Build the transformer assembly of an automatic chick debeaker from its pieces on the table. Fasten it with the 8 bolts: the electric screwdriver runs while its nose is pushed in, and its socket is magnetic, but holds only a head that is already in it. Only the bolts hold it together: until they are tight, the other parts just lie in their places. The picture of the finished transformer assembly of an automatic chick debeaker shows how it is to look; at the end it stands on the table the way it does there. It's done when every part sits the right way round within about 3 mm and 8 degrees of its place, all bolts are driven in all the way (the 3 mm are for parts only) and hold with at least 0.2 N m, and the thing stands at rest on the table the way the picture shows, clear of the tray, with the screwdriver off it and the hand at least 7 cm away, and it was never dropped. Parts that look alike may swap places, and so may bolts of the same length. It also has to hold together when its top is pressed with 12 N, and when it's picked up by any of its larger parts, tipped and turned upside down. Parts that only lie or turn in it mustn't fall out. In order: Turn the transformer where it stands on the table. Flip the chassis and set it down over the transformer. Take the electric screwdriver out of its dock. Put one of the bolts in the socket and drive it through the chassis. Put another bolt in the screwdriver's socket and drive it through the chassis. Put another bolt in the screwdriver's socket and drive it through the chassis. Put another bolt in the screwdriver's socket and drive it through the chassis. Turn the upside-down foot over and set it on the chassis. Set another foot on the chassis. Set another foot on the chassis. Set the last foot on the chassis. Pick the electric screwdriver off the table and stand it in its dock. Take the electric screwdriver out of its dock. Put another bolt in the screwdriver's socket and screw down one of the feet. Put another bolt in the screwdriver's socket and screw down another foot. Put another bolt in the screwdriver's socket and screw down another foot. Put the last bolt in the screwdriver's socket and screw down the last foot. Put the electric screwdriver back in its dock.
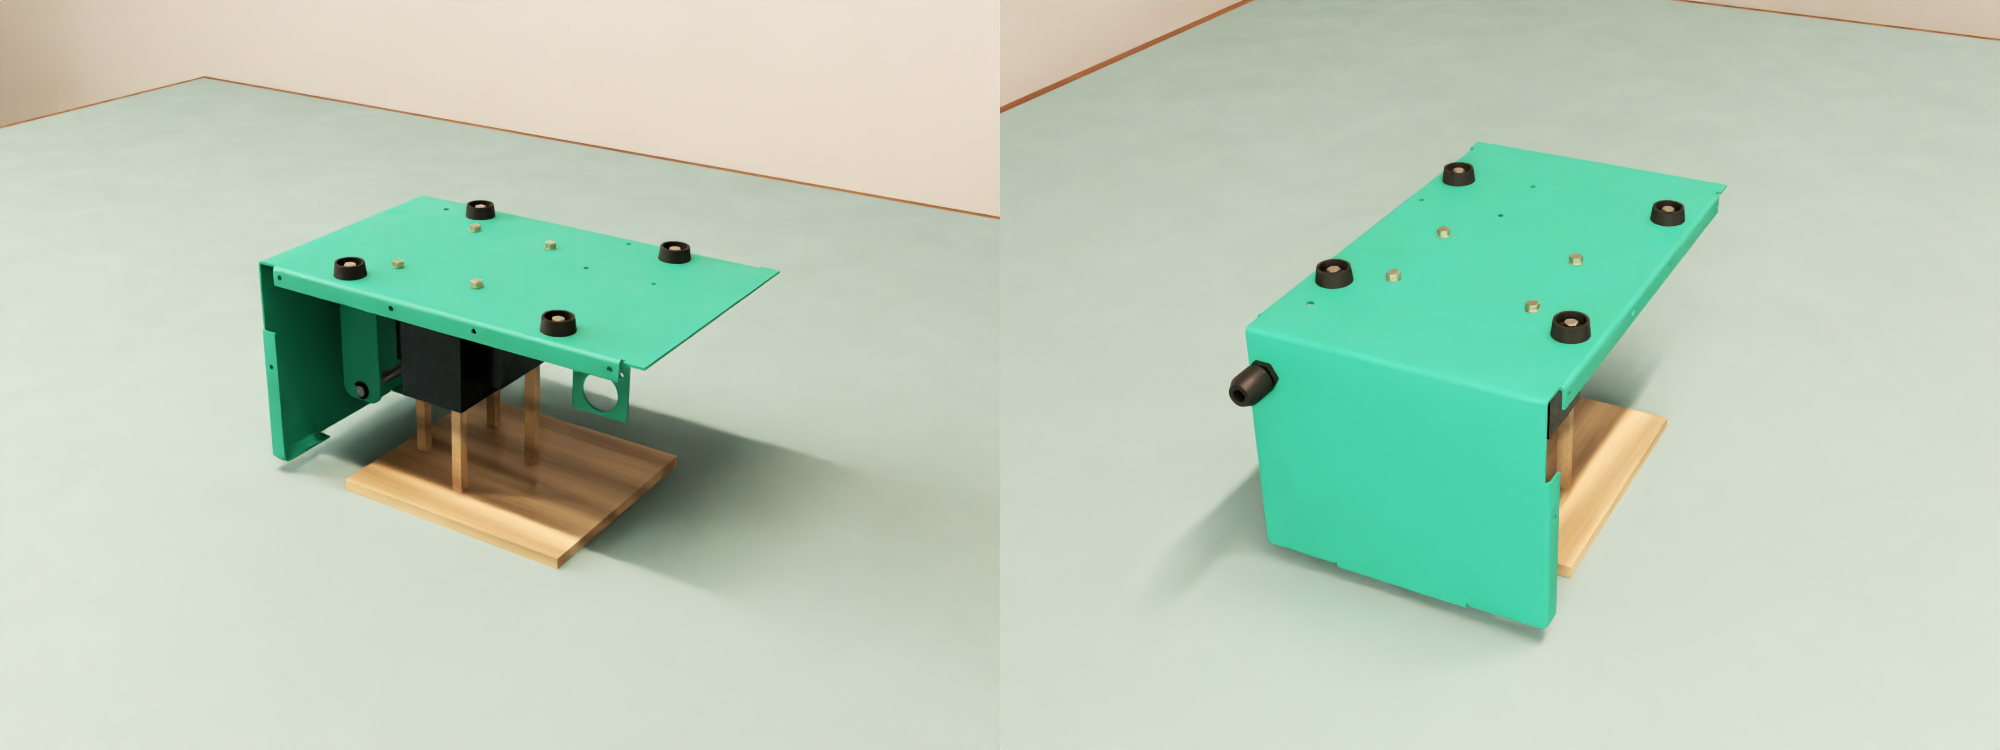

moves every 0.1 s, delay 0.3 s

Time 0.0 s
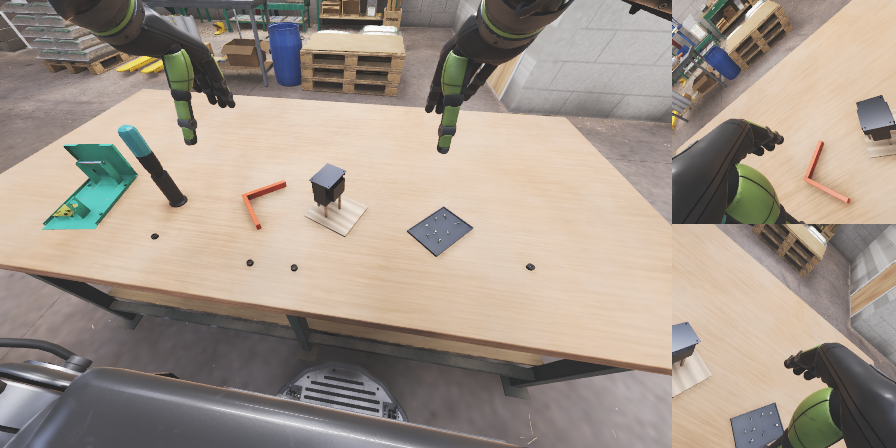C551 R539544333501600500515500599096t515488623i521606624m504606625r487607622l472604602e603514278 L451545340500600500485500401096t515512623i521394624m504394625r487393622l472396602e392498262 E509550

R501499499 L501499499
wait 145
R500498499 L500498499
R500493499 L500493499e500494500
R500485499e500486500 L501484499e500485500
R501479499e501479500 L501478499e500479500
R501478499e501478500 L501478499e500478500
R501481499e501481500 L500482499e500481500
R501489499 L500489499
hold
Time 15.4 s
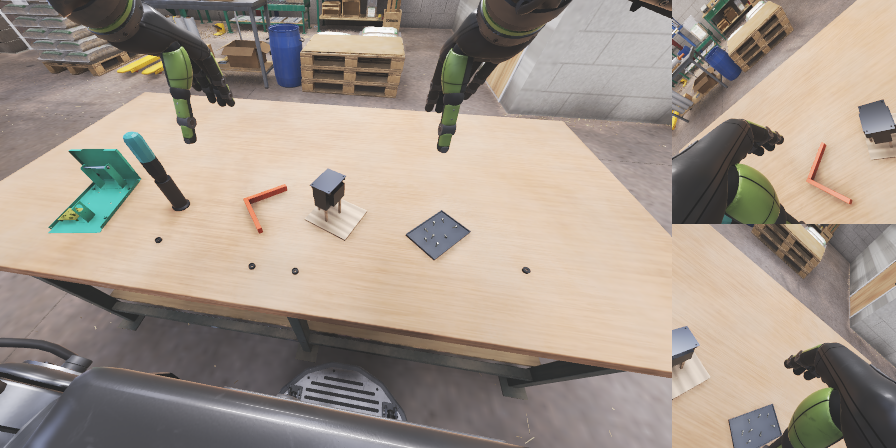C551 R539543333501600500515500599096t515488623i521606624m504606625r487607622l472604602e603514278 L451544340500600500485500401096t515512623i521394624m504394625r487393622l472396602e392498262 E509550

hold
hold
hold
hold
hold
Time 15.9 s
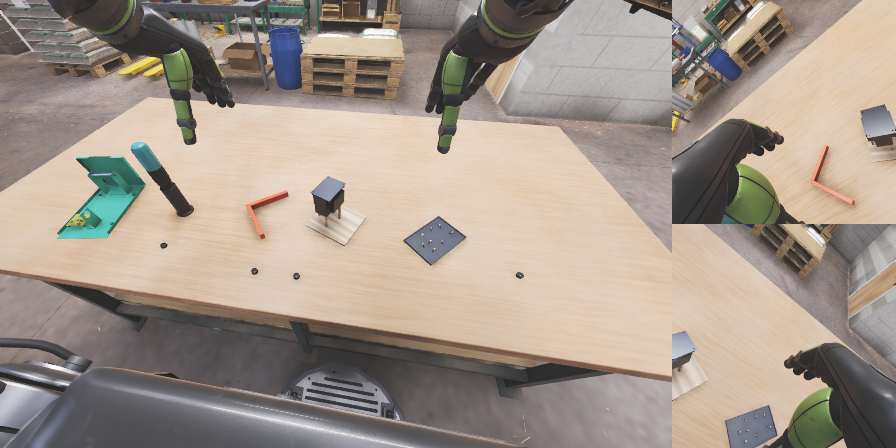C551 R539543333501600500515500599096t515488623i521606624m504606625r487607622l472604602e603514278 L451544340500600500485500401096t515512623i521394624m504394625r487393622l472396602e392498262 E509550

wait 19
L500498499
L496498500501499499500
L490497500501497498500
L483497501501495497500
L477497502502494496500e488509490
L472499502502493495500
L468500502502492493500e483517487
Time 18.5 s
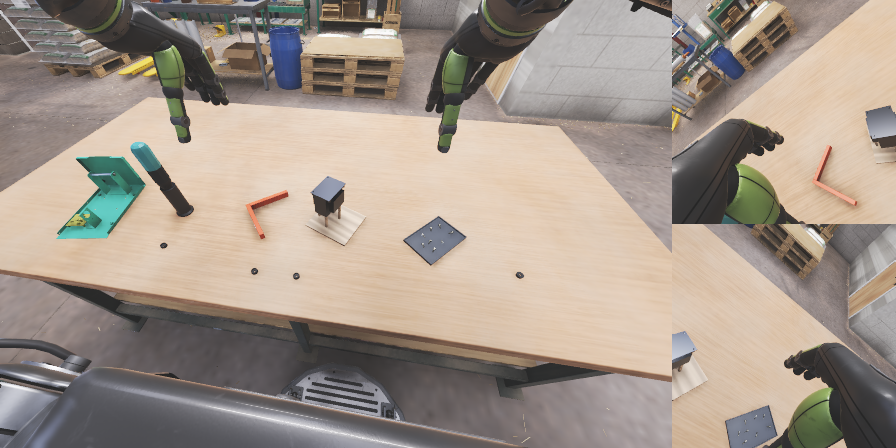C551 R539543333500600500515500599096t515488623i521606624m504606625r487607622l472604602e603514278 L448544341502600501488502401096t515512623i521394624m504394625r487393622l472396602e391500261 E509550

L465503502501491492500
L464506502501490491500e481527487
L465512502500490490500
L468516502500492489500e481535491
L473522503499493489500
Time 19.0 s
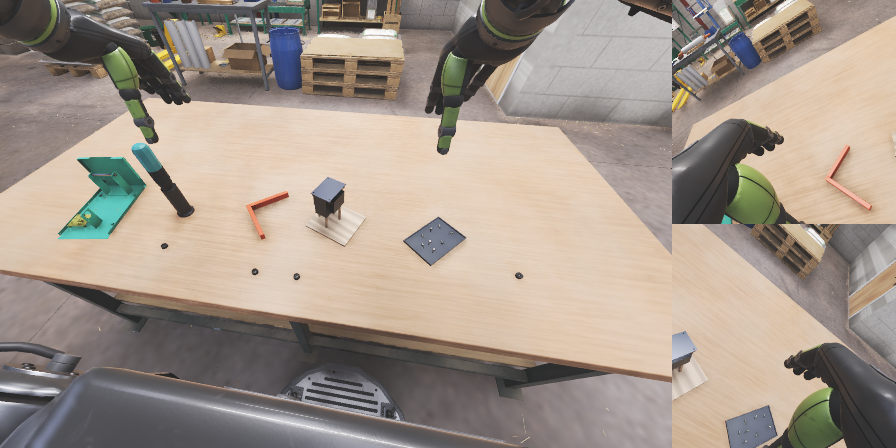C550 R539544333501600500515500599096t515488623i521606624m504606625r487607622l472604602e603514278 L431545343515599506503505400096t515512623i521394624m504394625r487393622l472396602e382509254 E509550

L480527505498494489500
R501500499 L490531507497496488500e488546506
L501533509497499488500e491549513
L512535512497501489500e496547519
L523534514497504490500e501543525
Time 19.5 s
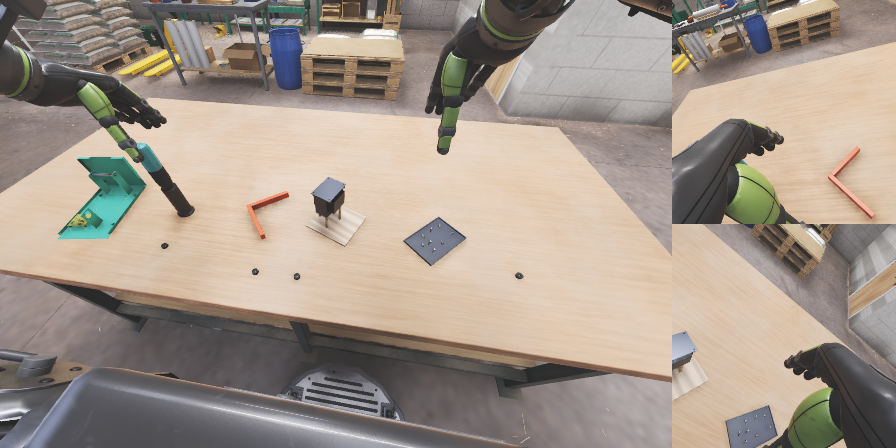C550 R539544333501600500515500599096t515488623i521606624m504606625r487607622l472604602e604514278 L417557345535593507518501402096t515512623i521394624m504394625r487393622l472396602e372529251 E509550

L535532515496506492500e505541532
Re500498501 L545527516497508495500e511533537
L554524516499511497500e515525541
L562522514499514499500e521522547
L565514512501515503500e524512547
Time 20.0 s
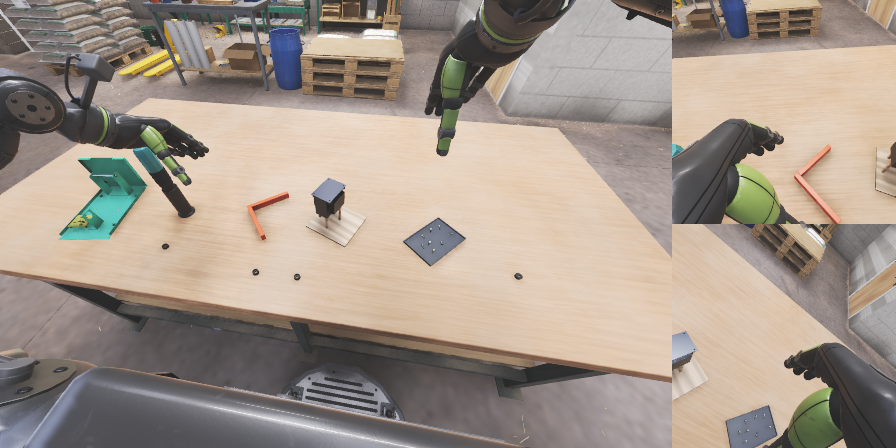C550 R539545333501600500515500599096t515488623i521606624m504606625r487607622l472604602e604515278 L429577352553585498511491401096t515512623i521394624m504394625r487393622l472396602e371556263 E509550

L562513509502515506500e526504543
L560511506504515508500e528499541
L556508503506515509500e528493537
L552507501507514511500e529490534
L546504500507513512500e529486531
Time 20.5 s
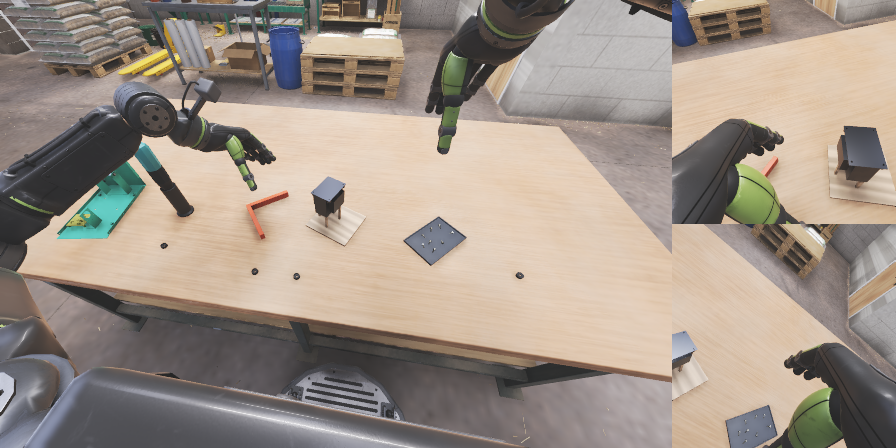C551 R539544333501600500515500599096t515488623i521606624m504606625r487607622l472604602e603515278 L461586359547587484485491402096t515512623i521394624m504394625r487393622l472396602e382564287 E509550

L541503499508513512500e528483527
L536503498508512512500e527483523
L530501499508510511500e525482518
L524501499508508511500e522483515
L519500500508507509500e519483511
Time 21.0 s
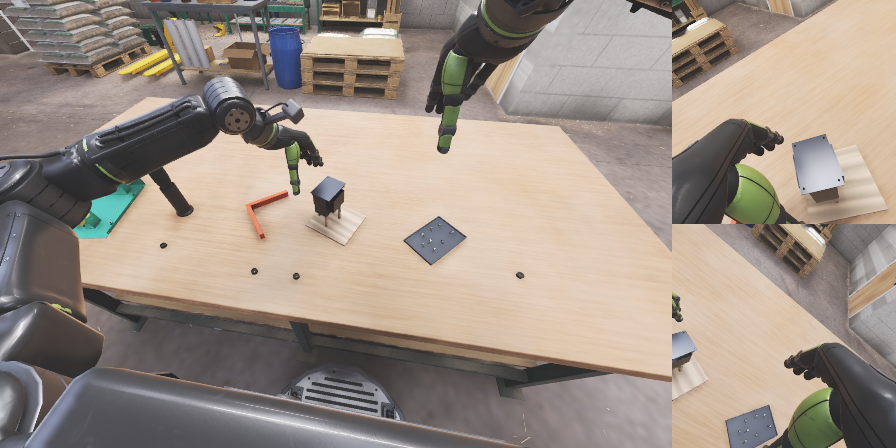C551 R539543333501600500515500599096t515488623i521606624m504606625r487607622l472604602e603514278 L486589360523597487460497408096t515512623i521394624m504394625r487393622l472396602e398557305 E509550

L514502499506506508500
L510498499505505506500e512490506
L507498499503503504500
L504499499502501502500
hold
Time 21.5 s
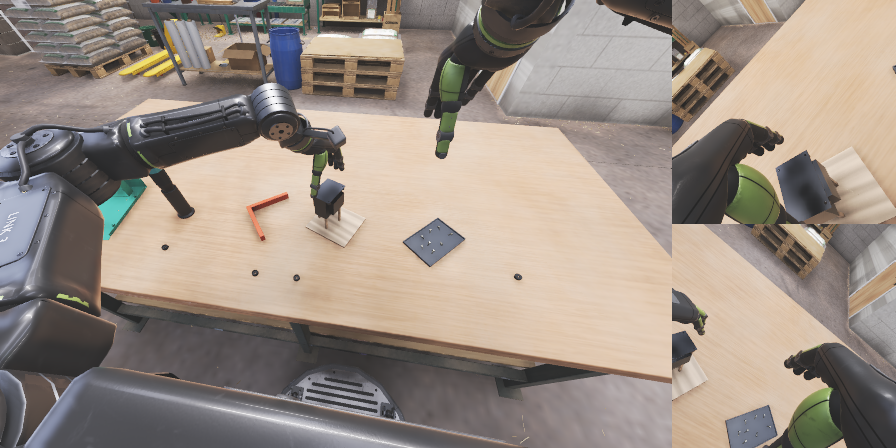C551 R539545333500600500515500599096t515488623i521606624m504606625r487607622l472604602e603515278 L496593360504600498448500415096t515512623i521394624m504394625r487393622l472396602e409550312 E509550

hold
hold
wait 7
L500501499
L500504499500501500500
L500509500
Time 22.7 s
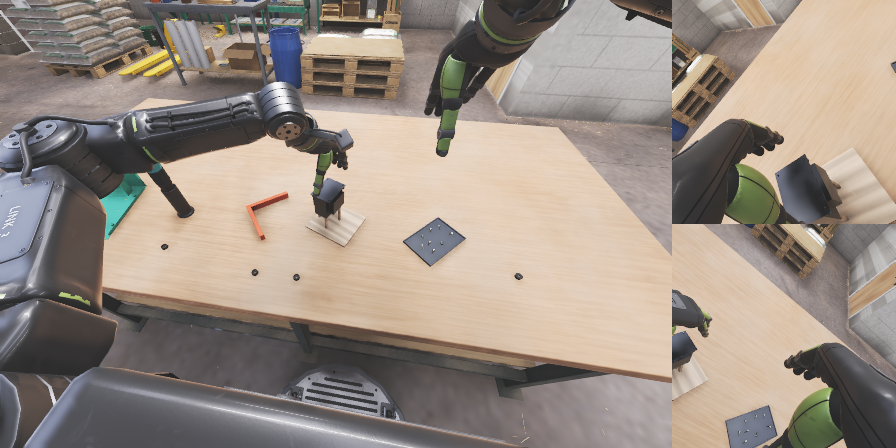C551 R539545333500600500515500599096t515488623i521606624m504606625r487607622l472604602e603515278 L497592361501600500447501415096t515512623i521394624m504394625r487393622l472396602e412548314 E509550

L500514501
L501518500e502505501
L501520500500500501500
L500519500
L500517499500501500500
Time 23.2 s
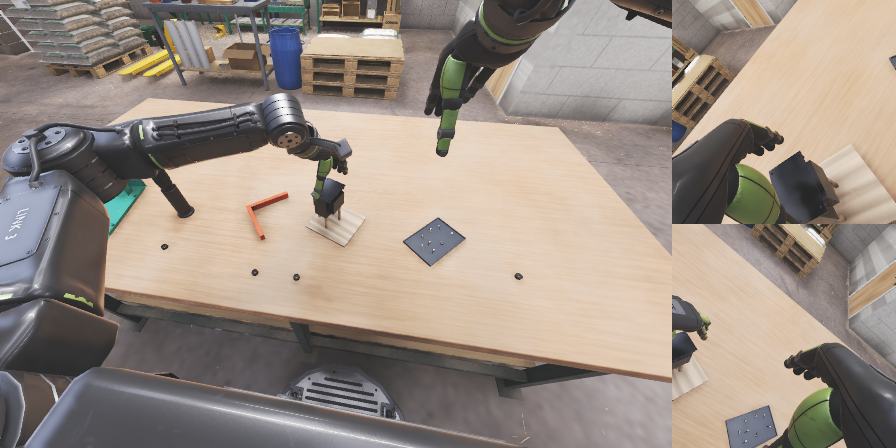C551 R539545333500600500515500599096t515488623i521606624m504606625r487607622l472604602e603515278 L497597361501600500446500416096t515512623i521394624m504394625r487393622l472396602e412550314 E509550

L500512499
L500507499
L500503499
hold
hold
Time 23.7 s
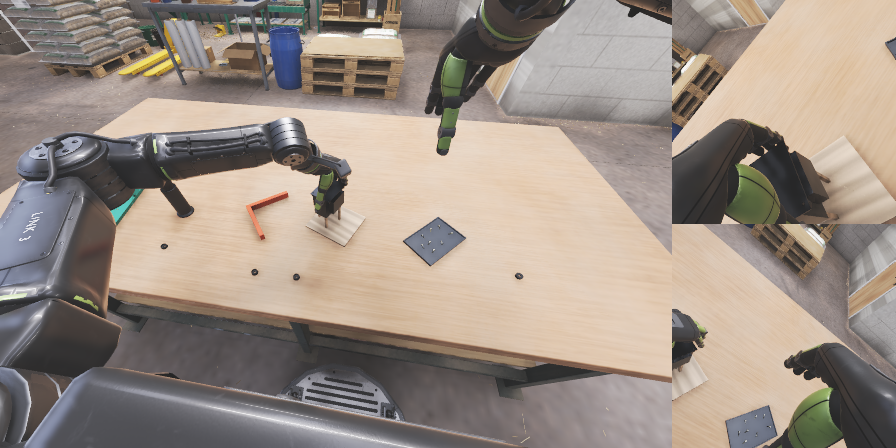C551 R539544333500600500515500599096t515488623i521606624m504606625r487607622l472604602e603514278 L498606361500600500445500416096t515512623i521394624m504394625r487393622l472396602e412553314 E509550

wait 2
Lt500499500i500501500m500501500r500501500l500501500
Lt500496501i500505501m500505500r500505500l500503502
Lt500495501i500507501
Lt500492501i500507501m500505500r500505500
Li500506500m500505500r500505500l500503501
Lt500495500i500505500m500505500r500505500l500503502
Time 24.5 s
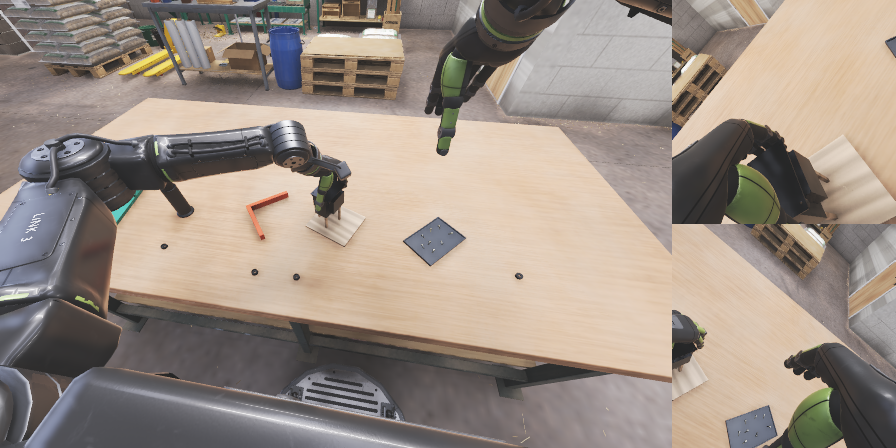C551 R539544333500600500515500599096t515488623i521606624m504606625r487607622l472604602e603514278 L498607361500600500445500416096t515510624i521398625m504397625r488397622l472397603e412554314 E509550

Lt500496500i500504500m500505500r500505500l500502501
Lt500495500i500505500m500505500r500505500l500499500
Lt500495500i500505500m500505500r500505500l500501500
Lt500498500i500499500m500505500r500505500l500502501
Lt499500500i500499500m500505500r500505500
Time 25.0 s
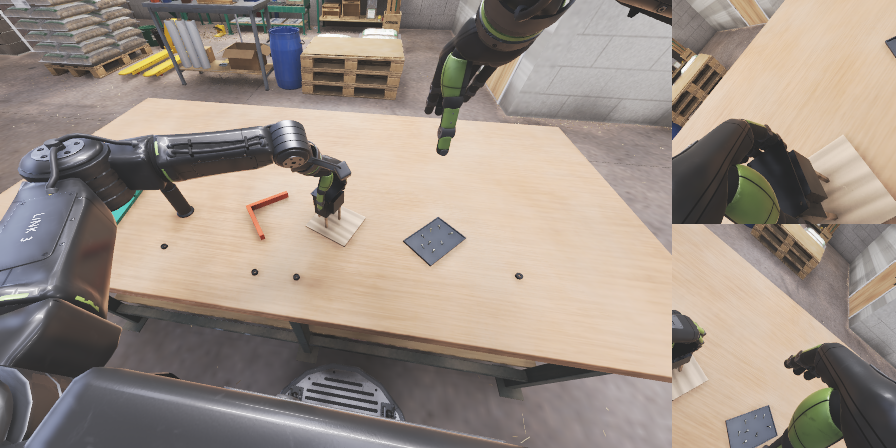C551 R539544333500600500515500599096t515488623i521606624m504606625r487607622l472604602e603514278 L498607361500600500445500416080t515500624i521407625m504404625r488404622l472401605e412554314 E509550

Lt500491501i500505501m500502500r500505500l501504502
Lt501473499i500514500m500506500r500503500l501509503
Lt502458494i499522499m500510499r500505500
Lt503455493i499523499m500512499r500506500
Lt503456492i499524498l500502501
Lm500513498
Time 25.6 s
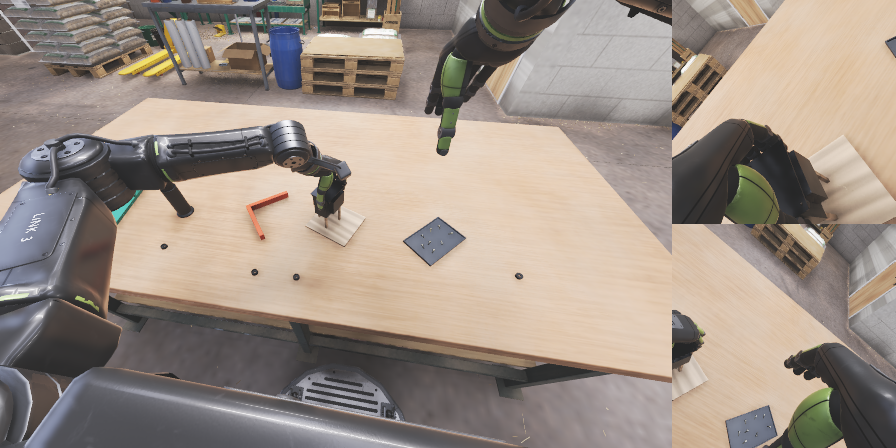C551 R539544333500600500515500599096t515488623i521606624m504606625r487607622l472604602e603514278 L498607361500600500445500416075t515498625i521409626m504408625r488409621l472406608e412554314 E509550

hold
L501497500m500513499
L501496500500502500500l501500500
L500496501500505499500
L500495501500509499500r501507500
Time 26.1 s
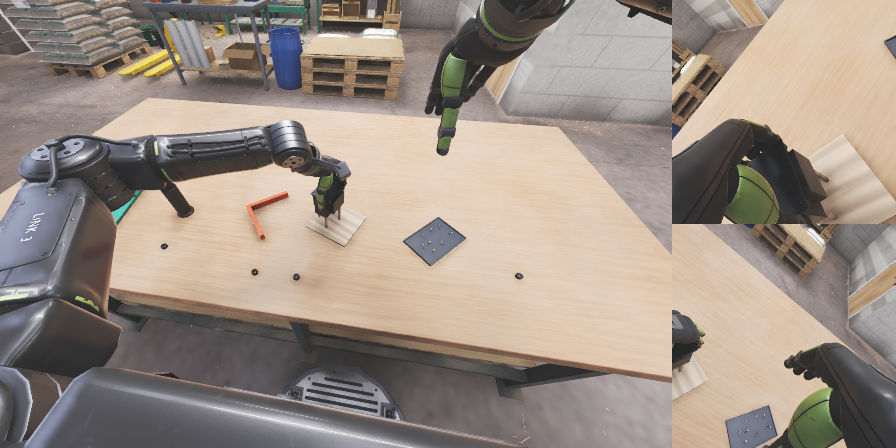C551 R539544333501600500515500599096t515488623i521606624m504606625r487607622l472604602e603514278 L498607361500600500445500417073t515497624i521409625m504409625r487409621l472411609e412554314 E509550

L500494502500514500500t499456492m501512499
L500494502500517500500t496456492i501525499l501501500
L500495501501519500500t492456492r500505500
L500495501501521499500t490456492
L500495501500522499500t488456492r501505500l499501500
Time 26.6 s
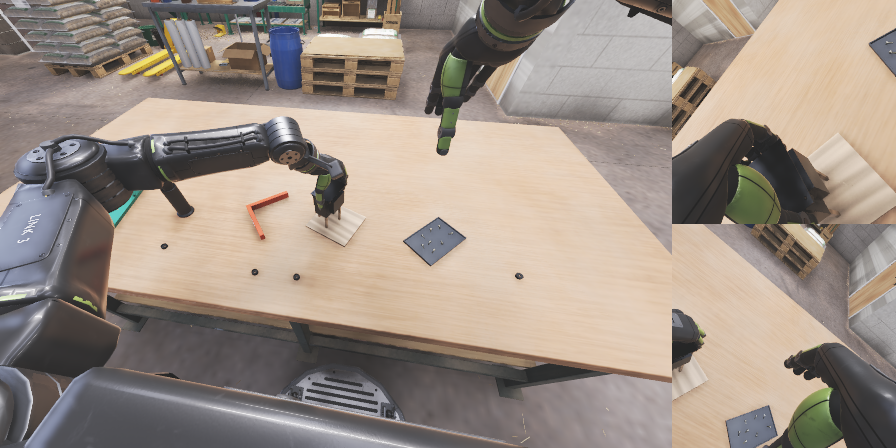C551 R539544333501600500515500599096t515488623i521606624m504606625r487607622l472604602e603514278 L497607362500600499435499424072t523497625i519409625m503410625r487412621l473411609e411554313 E509550

L500495501500521500500t486456492
L501495501501521500500t486456491l500501500
L501495500501522499500t485456491m502511499l500501500
L501495499500522499500t485456491
L501495499500522500500t485456491
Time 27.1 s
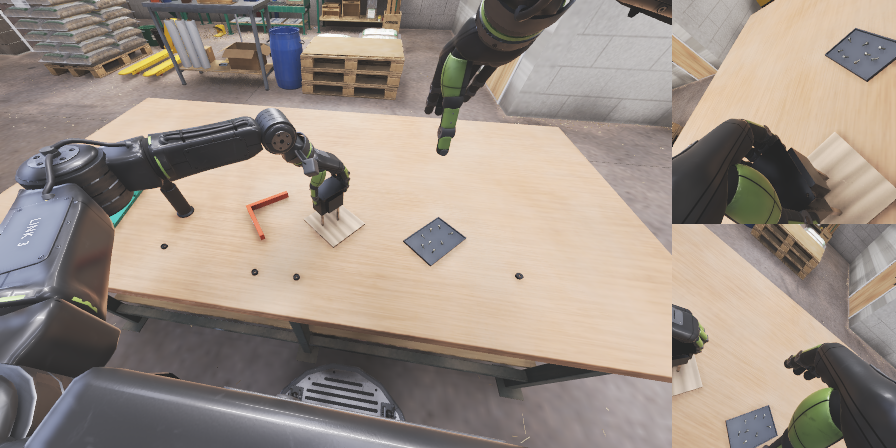C551 R539544333501600500515500599096t515488623i521606624m504606625r487607622l472604602e603514278 L496607363500600499413499450072t523496625i519408625m503410625r487413621l472413610e410556313 E509550

L500495499500522500500t485456491i503526499r501505500
L500495498500521500500e512501506
Re499501500 L500495498500521500500t486457491r501505500l501501500
L499495498501521500500
L499496498501520500500
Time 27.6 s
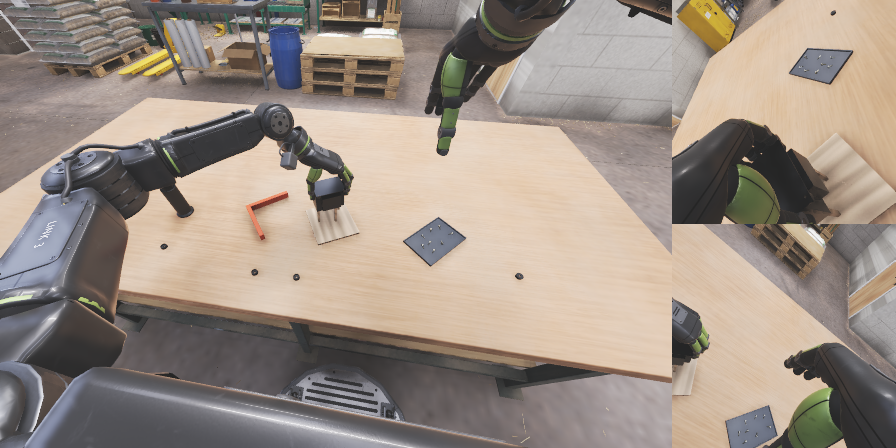C551 R539544333501600500515500599096t515488623i521606624m504606625r487607622l472604602e603514277 L496607363500600500401500484072t519496625i519408625m503409626r488411622l472413609e414560314 E509550

L499497498500517500500r500506500
L500498499500513500500
L500499500501508500500t492457491i499521499l502503501
L500500500501505500500
hold
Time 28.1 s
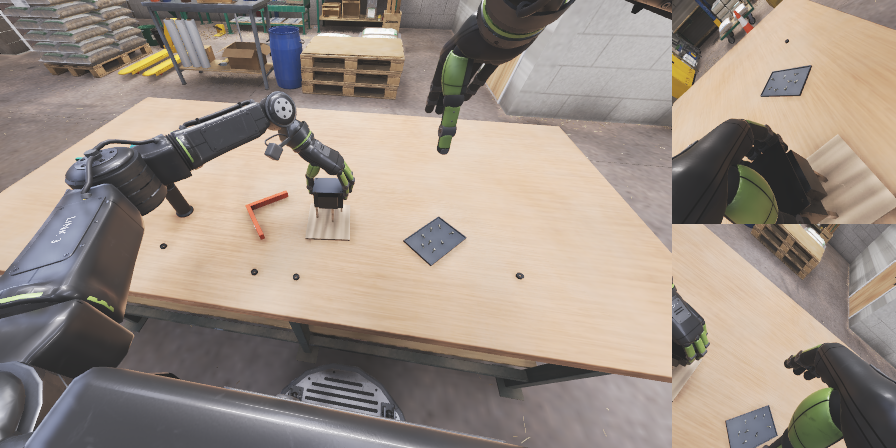C551 R539544333501600500515500599096t515488623i521606624m504606625r487607622l472604602e603514277 L496606363500600499401500516071t514496624i523411625m504409626r488410622l472412609e420559317 E509550

Lt493456491i499519499l501503501
hold
hold
Ll500502501
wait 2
Lt493456491m502512498l501501500
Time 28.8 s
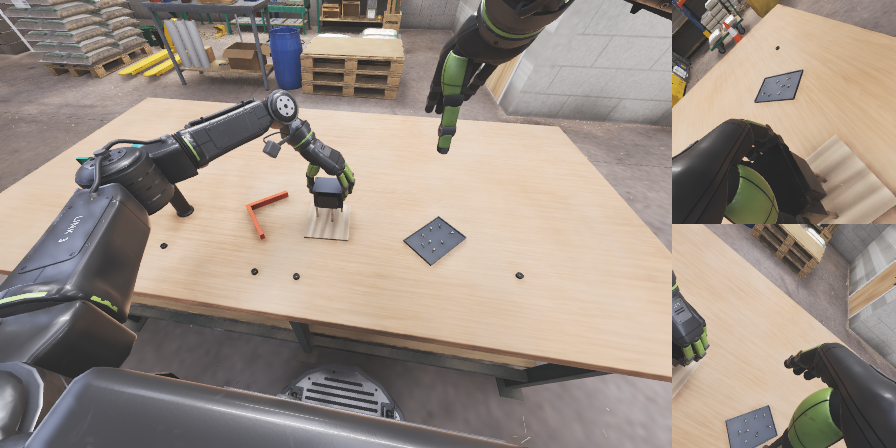C551 R539544333500600500515500599096t515488623i521606624m504606625r487607622l472604602e603514278 L496606363500600500402500522071t514497624i522412625m504409625r488411622l473412609e422560318 E509550

hold
Lt496458493i499518500m502511499
Lt496479499i499508500m501505500r500502500
Lt499500500i500499500m499500500r500499500l499500500
Lt499502500i500498500m499497500r500497500l499497499
Lt499503500i500496500m500495500r500495500l500497499
Lt499509500i499488500m500488500r500489500l499488495
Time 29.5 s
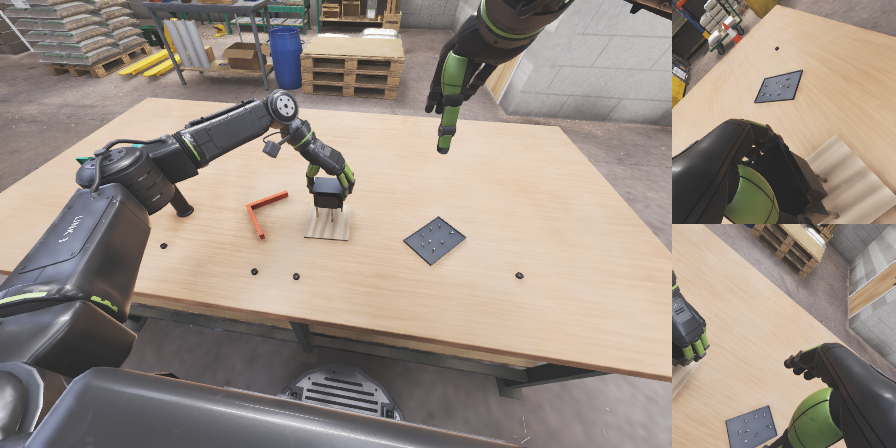C551 R539544333500600500515500599096t515488623i521606624m504606625r487607622l472604602e603514278 L496606363500600500403500523072t516498624i522412625m504410625r487411622l473412609e422560318 E509550

Lt500515497i499482498m500487500r500486500l499483492
Lt500510498i499487498r500489500l499487494
Lt500503499i499496499r500493500
Ll499497498
hold
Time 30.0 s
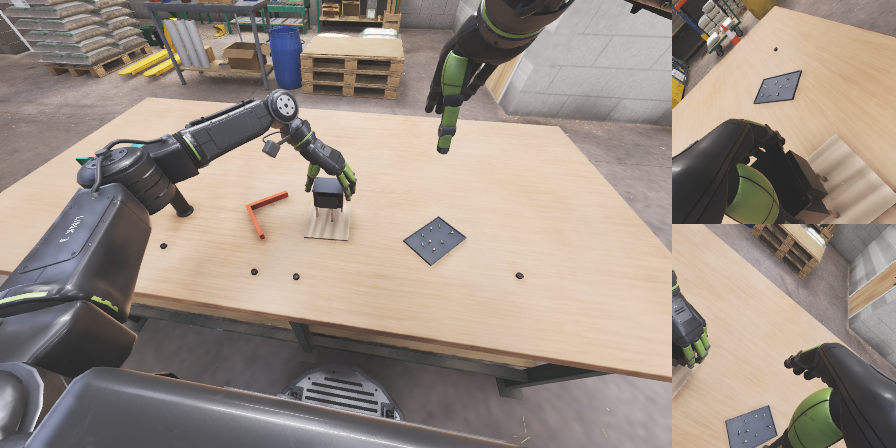C551 R539544333500600500515500599096t515488623i521606624m504606625r487607622l472604602e603514277 L496606363500600500403500524096t515512623i522395624m504396626r487397622l473401605e422560318 E509550

hold
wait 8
L500498499
L500495499
L500491499
L500485499
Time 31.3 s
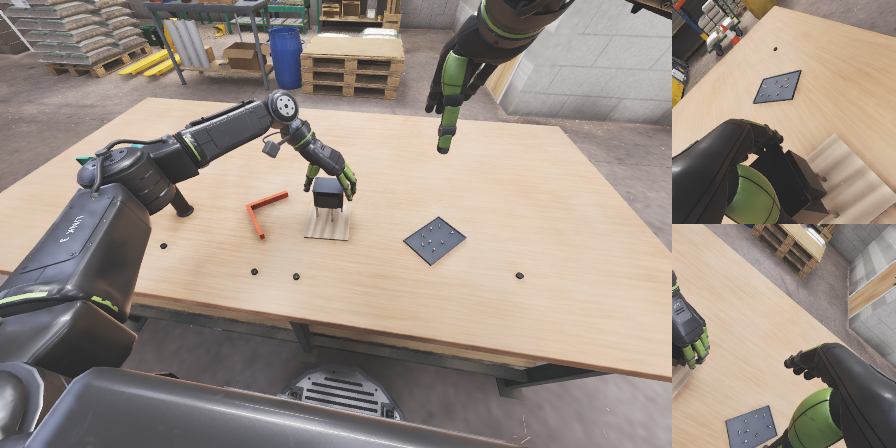C551 R539544333500600500515500599096t515488623i521606624m504606625r487607622l472604602e603514277 L496606363500600500403500524096t515512623i521394624m504394625r487393622l472399604e422560318 E509550

L499480498
L497476498500499500500
L493474497500497500500
L485473495500495500500
L477474493500492500500
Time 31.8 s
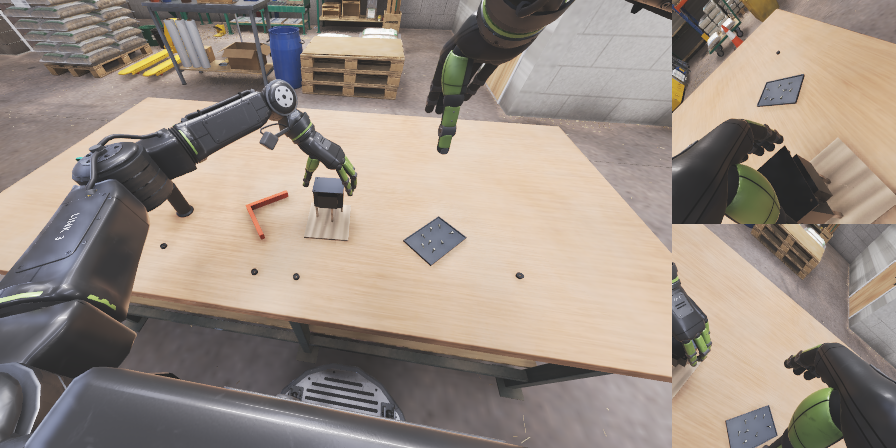C551 R539544333500600500515500599096t515488623i521606624m504606625r487607622l472604602e603514277 L495601363500600500403500524096t515512623i521394624m504394625r487393622l472399604e422557318 E509550

L469476491500488500500
L463477490500485500500e463488480
Re500501501 L460478489500484500500
L459478487499484500500e464492475
L459478488500484500500
